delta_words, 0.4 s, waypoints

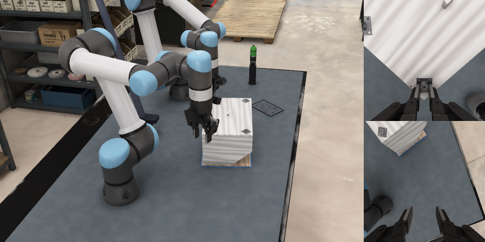R 23 821 1228, 0 100 0, 74 0 -67, 45. L 80 954 1754, 0 100 0, -78 0 -63, 16. Camera 1143, -3 53 85, 100 6 0

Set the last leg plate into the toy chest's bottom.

R right 0 L right 1 down 2 close 7
